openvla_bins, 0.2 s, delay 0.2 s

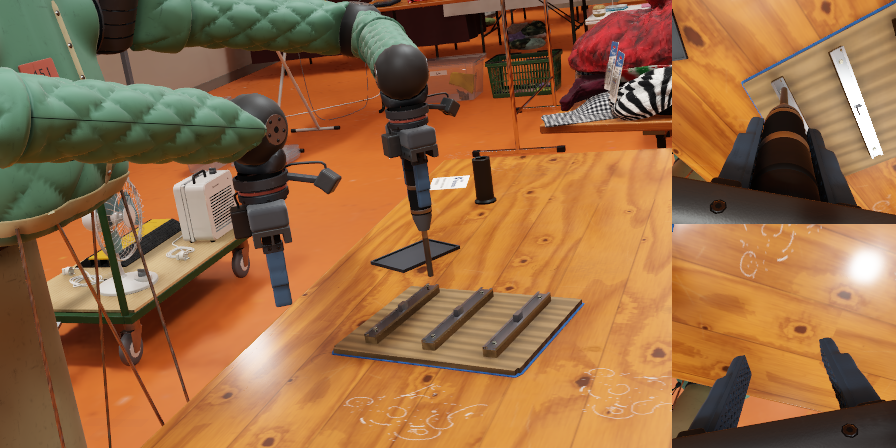R -71 81 1286, 15 95 28, 13 26 -96, 60. L 137 -45 1651, 16 95 28, 29 23 -93, 35. Camera 635, -15 -95 -29

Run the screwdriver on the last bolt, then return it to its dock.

128 128 128 128 128 128 139 127 131 128 128 128 128 58
